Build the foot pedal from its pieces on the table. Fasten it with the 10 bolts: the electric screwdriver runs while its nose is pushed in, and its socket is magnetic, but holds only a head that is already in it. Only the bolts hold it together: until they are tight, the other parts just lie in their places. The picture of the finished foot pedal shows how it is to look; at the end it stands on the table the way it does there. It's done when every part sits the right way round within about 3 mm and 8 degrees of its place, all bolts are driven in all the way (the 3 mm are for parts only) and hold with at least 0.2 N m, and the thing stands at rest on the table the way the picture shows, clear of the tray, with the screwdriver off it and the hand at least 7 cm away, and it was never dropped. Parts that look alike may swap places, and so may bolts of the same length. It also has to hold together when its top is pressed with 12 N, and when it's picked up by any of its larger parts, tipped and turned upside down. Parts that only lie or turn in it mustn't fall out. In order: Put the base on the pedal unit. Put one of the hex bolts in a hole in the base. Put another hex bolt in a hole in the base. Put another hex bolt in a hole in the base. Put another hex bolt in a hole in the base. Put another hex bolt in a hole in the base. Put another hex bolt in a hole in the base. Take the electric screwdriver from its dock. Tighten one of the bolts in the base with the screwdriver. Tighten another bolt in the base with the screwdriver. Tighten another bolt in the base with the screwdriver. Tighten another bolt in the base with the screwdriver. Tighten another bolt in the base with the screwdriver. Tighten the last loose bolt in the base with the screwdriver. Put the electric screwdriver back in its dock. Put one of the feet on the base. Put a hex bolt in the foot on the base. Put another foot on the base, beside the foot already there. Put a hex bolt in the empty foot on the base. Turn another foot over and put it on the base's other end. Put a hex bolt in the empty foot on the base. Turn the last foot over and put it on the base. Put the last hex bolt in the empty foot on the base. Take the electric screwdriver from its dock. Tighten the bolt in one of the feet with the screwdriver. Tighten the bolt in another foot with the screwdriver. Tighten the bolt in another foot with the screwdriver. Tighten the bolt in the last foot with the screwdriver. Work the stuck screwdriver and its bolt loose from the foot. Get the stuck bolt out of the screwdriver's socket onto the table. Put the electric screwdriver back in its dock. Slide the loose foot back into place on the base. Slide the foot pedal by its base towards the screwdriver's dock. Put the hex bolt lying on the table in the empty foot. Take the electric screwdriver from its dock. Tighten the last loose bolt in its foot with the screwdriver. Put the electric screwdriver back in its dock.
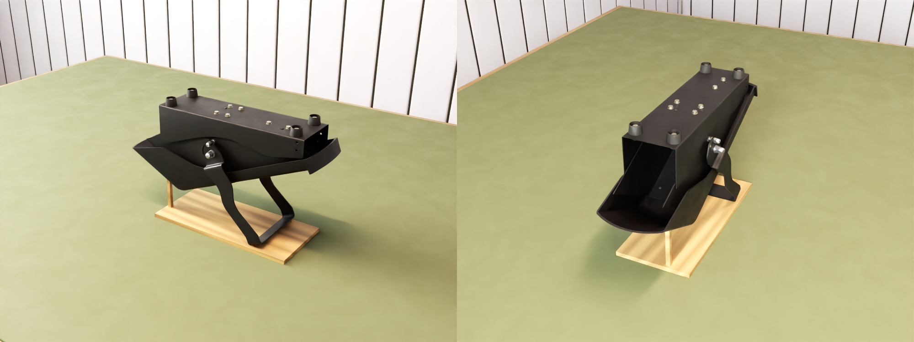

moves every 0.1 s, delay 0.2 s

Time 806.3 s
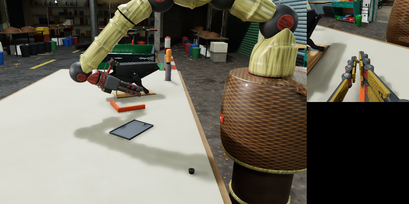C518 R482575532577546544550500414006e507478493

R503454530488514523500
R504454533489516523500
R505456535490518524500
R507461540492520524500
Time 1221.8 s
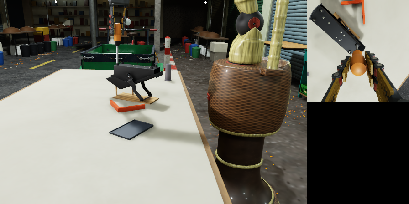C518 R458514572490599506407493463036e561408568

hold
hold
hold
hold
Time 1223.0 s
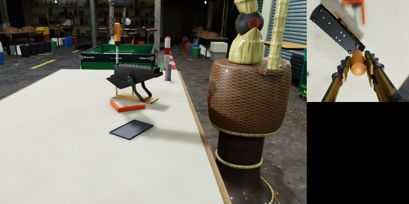C518 R458514572490599506407493463036e561408568

hold
hold
hold
hold
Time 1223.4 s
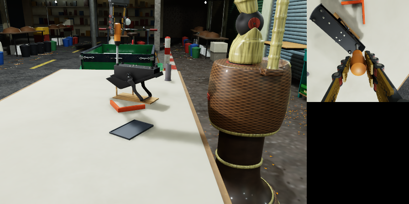C518 R458514572490599506407493463036e561408568

hold
hold
hold
hold
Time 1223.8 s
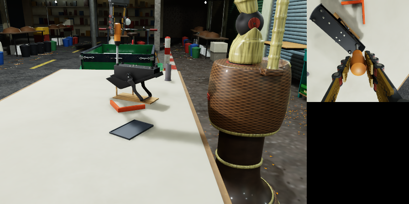C518 R458514572490599506407493463036e561408568

hold
hold
hold
hold
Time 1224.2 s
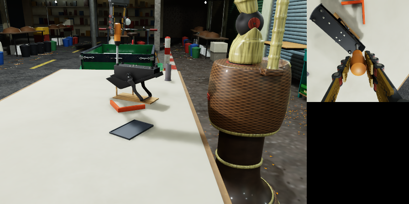C518 R458514572490599506407493463036e561408568

hold
hold
hold
hold
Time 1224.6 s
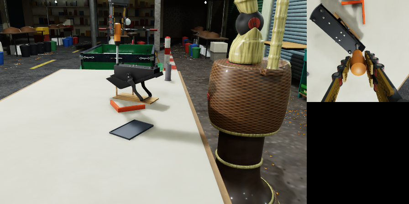C518 R458514572490599506408493463036e561408568

hold
hold
hold
hold
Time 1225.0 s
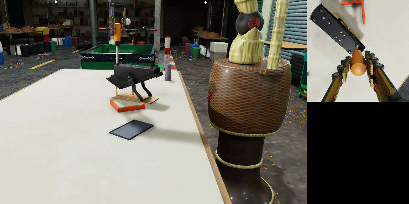C518 R458514572490599506407493463036e561408568

hold
hold
hold
hold
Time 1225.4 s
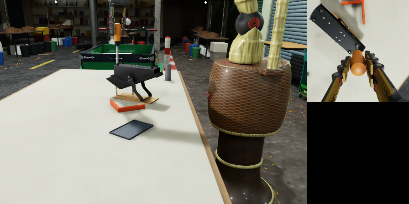C518 R458514572490599506407493463036e561408568

hold
hold
hold
hold
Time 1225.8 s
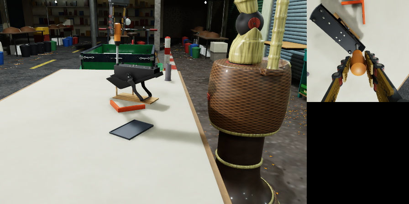C518 R458514572490599506407493463036e561408568

hold
hold
hold
hold
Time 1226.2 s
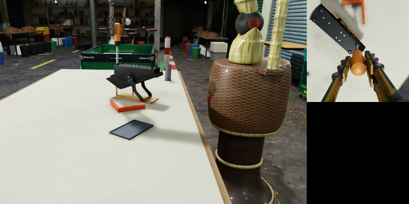C518 R458514572490599506407493463036e561408568

hold
hold
hold
hold
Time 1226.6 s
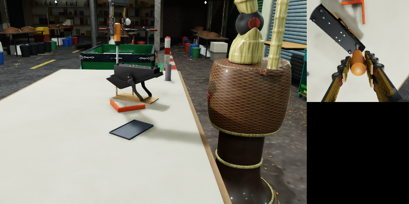C518 R458514572490599506407493463036e561408568

hold
hold
hold
hold
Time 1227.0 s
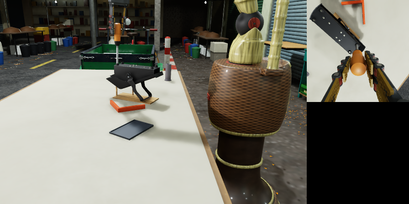C518 R458514572490599506407493463036e561408568

hold
hold
hold
hold
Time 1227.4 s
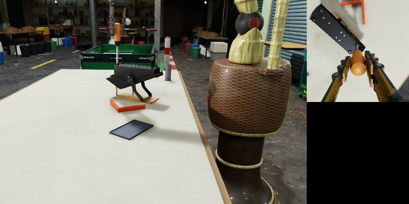C518 R458514572490599506407493463036e561408568

hold
hold
hold
hold
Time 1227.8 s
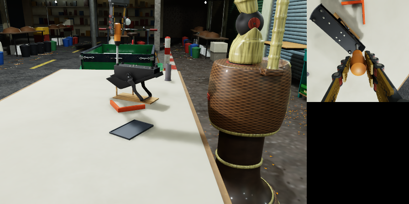C518 R458514572490599506407493463036e561408568

hold
hold
hold
hold
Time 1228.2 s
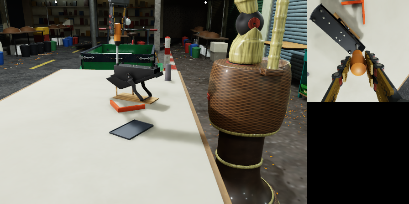C518 R458514572490599506407493463036e561408568

hold
hold
hold
hold
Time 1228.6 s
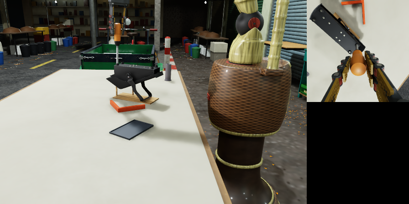C518 R458514572490599506407493463036e561408568

hold
hold
hold
hold
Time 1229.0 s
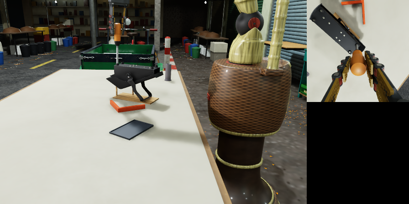C518 R458514572490599506407493463036e561408568

hold
hold
hold
hold
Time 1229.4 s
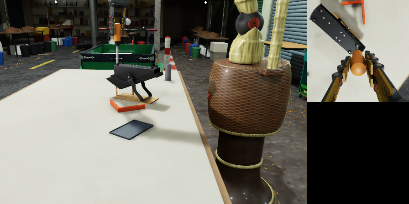C518 R458514572490599506407493463036e561408568

hold
hold
hold
hold
